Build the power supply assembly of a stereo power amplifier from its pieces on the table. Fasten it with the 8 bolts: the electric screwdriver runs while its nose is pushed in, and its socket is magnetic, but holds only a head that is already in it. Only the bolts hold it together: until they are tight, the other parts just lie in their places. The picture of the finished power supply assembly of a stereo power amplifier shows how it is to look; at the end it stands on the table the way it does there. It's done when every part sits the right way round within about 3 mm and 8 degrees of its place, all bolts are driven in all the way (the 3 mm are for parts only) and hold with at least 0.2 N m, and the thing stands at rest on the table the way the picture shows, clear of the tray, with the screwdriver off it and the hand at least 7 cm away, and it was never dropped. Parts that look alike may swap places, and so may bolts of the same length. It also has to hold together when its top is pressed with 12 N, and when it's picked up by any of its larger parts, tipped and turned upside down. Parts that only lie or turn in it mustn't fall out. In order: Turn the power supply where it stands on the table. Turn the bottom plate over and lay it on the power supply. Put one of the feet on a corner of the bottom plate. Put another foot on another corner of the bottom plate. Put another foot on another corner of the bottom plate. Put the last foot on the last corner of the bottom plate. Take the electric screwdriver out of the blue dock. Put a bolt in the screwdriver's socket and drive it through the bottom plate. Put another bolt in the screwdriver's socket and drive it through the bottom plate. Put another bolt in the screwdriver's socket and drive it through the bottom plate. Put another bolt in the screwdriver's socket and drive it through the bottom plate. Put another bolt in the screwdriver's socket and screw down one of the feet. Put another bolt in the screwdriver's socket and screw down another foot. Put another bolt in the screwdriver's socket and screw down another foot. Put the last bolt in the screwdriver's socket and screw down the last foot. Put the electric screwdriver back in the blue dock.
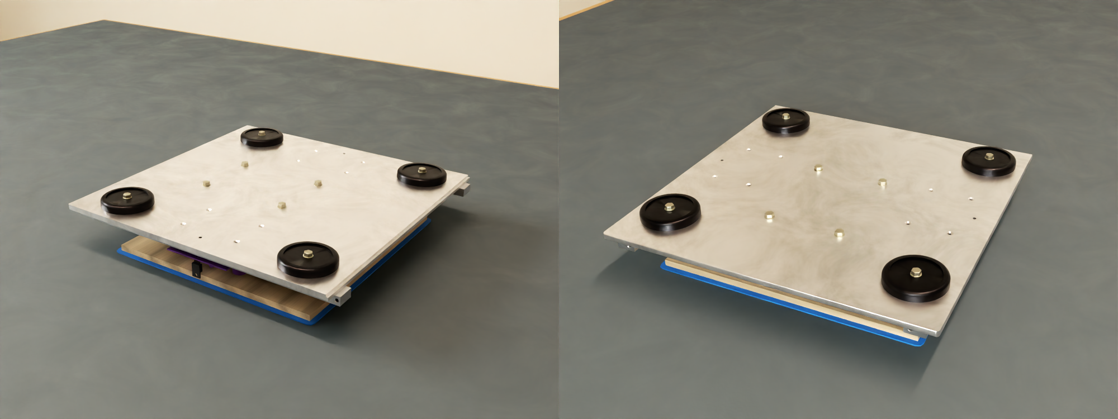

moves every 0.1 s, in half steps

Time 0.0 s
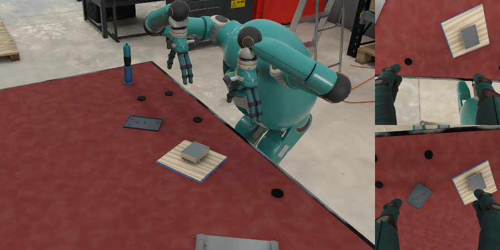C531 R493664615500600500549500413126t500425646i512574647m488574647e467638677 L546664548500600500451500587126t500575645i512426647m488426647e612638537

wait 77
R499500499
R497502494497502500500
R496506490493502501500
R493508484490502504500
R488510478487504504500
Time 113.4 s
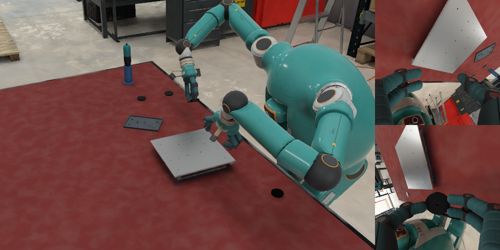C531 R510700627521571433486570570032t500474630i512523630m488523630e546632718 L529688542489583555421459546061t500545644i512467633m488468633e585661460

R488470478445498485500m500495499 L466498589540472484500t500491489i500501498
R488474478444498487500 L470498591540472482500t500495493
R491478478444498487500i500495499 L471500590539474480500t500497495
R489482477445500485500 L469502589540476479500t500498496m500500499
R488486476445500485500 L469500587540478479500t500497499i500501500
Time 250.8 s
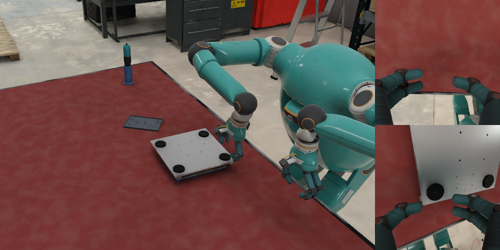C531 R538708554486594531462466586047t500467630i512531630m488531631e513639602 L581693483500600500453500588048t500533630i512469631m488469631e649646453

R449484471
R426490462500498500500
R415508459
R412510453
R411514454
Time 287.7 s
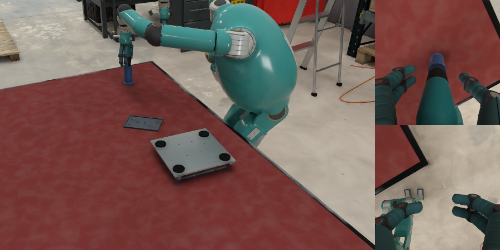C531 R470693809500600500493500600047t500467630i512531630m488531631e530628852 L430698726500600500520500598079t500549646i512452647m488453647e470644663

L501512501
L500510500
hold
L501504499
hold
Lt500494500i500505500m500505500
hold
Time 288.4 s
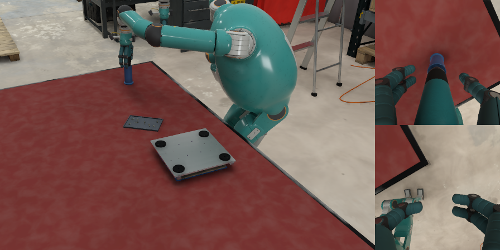C531 R470693809500600500493500600047t500467630i512531630m488531631e530628852 L430699726500600500520500598078t500548646i512453647m488453647e470644663

L500504500m500505500
Lt500497500i500505500m500505500
L500502500t500496500i500505500m500505500
Lt500496500i500505500m500505500
Lt500495500i500505500m500505500
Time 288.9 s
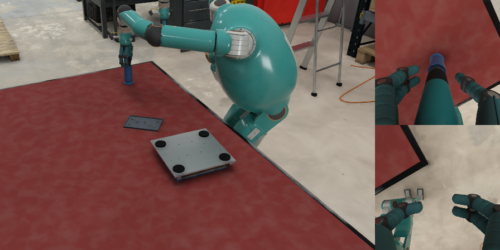C531 R470693809500600500493500600047t500467630i512531630m488531631e530628852 L430699726500600500520500598062t500540646i512461647m488461647e470644663

Lt500495500i500505500m500505500
Lt500495500i500505500m500505500
Lt500495500i500505500m500505500
Lt500495500i500505500m500505500
Lt500495500i500505500m500505500
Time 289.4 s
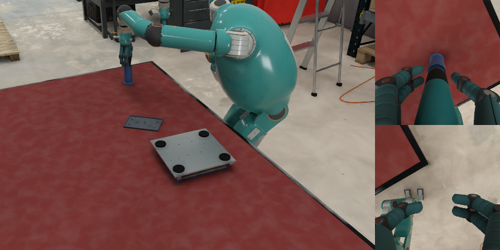C531 R470693809500600500493500600047t500467630i512531630m488531631e530628852 L430699726500600500520500598049t500534646i512467647m488468647e470644663

Lt500494500i500505500m500505500
Lt500494500i500505500m500505500
Lt500494500i500505500m500505500
Lt500494500i500505500m500505500
Lt500494500i500505500m500505500
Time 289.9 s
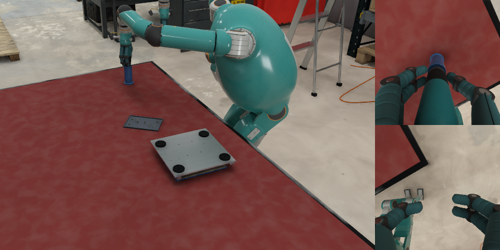C531 R470693809500600500493500600047t500467630i512531630m488531631e530628852 L430699726500600500520500598034t500525646i512474647m488475647e470644663

Lt500494500i500505500m500505500
Lt500499500i500505500m500505500
Li500505500m500505500
Lt500497499i500502500m500502500
Lt500482493i500511496m500511496
Lt500470486i500520492m500520492
Lt500464480i500526488m500527488
Lt500466481i500525489
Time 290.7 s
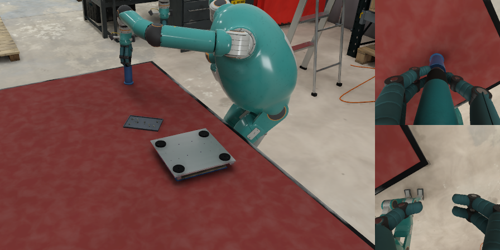C531 R470693809500600500493500600047t500467630i512531630m488531631e530628852 L430700726500600500520500598023t500520645i512480646m488480646e470644663

hold
hold
hold
L500502497
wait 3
L501500499
L500488500
L500472500
L500446500
L500426500
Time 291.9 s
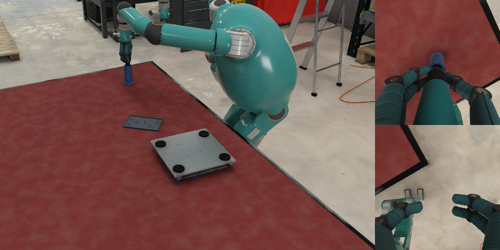C531 R470693809500600500493500600047t500467630i512531630m488531631e530628852 L430694726500600500520500598023t500520645i512481646m488480646e470641663

L500422500
L502424496
L505432485
L511444468500498500500
L519460444500494500500
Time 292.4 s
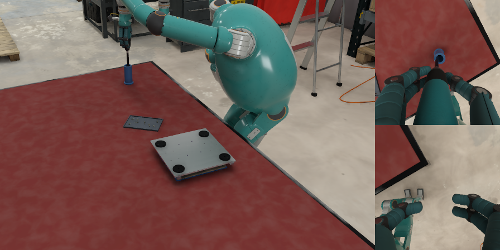C531 R470693809500600500493500600047t500467630i512531630m488531631e530628852 L430676724500600500520500598023t500520645i512481646m488480646e472631661

L527474423500492500500t500467482
L533486409499492499500e513488400
Re500500500 L537490405499492499500e522484397
L536488404500492500500
L533494401499492499500
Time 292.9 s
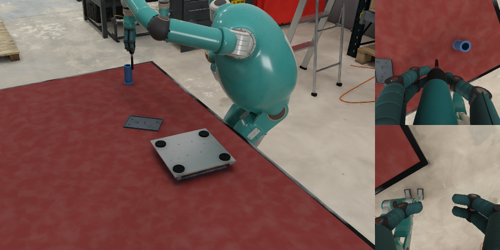C531 R470694809501600500493500600047t500467630i512531630m488531631e530628852 L440671698500600500512500599023t500520645i512481646m488480646e476629635

L530484403500492500500
L533494404500492497500
L533494404500492497500e550496418
L532496405499492499500
L530494406499492499500
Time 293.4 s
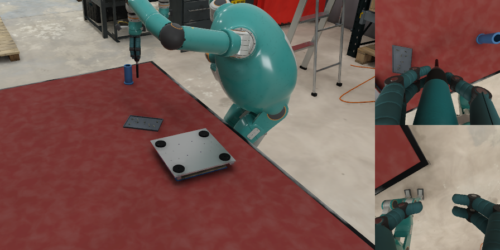C531 R470693809500600500493500600047t500467630i512531630m488531631e530627852 L448669671500600500504500600023t500520645i512481646m488480646e489628611

L530492406499492499500
L529492405500492500500
L530494406500492500500
L529496410499492499500
L527498417499492499500
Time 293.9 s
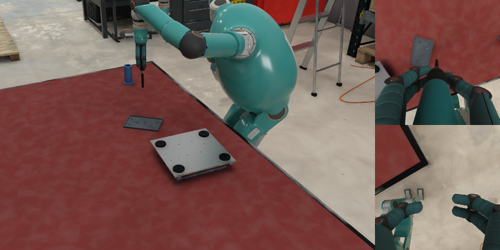C531 R470693809500600500493500600047t500467630i512531630m488531631e530628852 L456668648500600500497500600023t500520645i512481646m488480646e507629594

L519498438500494500500
L514498462
L506498483499498499500
Lm500527488
hold
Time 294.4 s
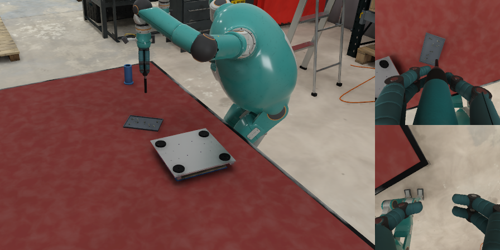C531 R470693809500600500493500600047t500467630i512531630m488531631e530628852 L460668636500600500493500600023t500520645i512481646m488480646e515629589

hold
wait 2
B500502501
B499505503
L501500499 B499508504
B499511505
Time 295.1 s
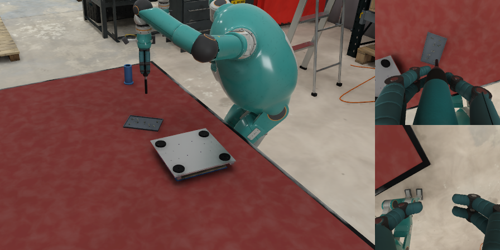C531 R469693806500600500492500600047t500467630i512531630m488531631e530628850 L461668633500600500492500600023t500520645i512481646m488480646e516629587

B499513507
B498516508
B498518510
B498521511
B497523512
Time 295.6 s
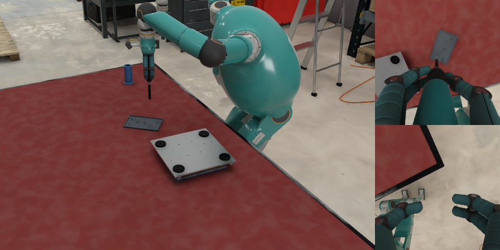C531 R468693794500600500489500599047t500467630i512531630m488531631e527628840 L465668620500600500489500599023t500520645i512481646m488480646e522629576

B497525513
B497527514
B497530515
B496532516
B496533517
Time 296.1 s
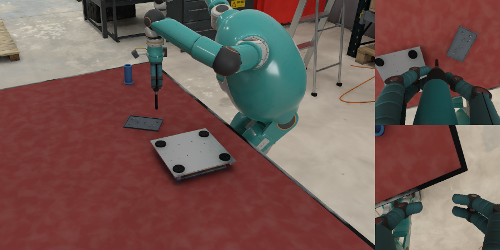C531 R467693775500600500484500599047t500467630i512531630m488531631e523628822 L473668602500600500484500599023t500520645i512481646m488480646e533629558

B496534518
B496535519
B496536519
B496537520
B495538520
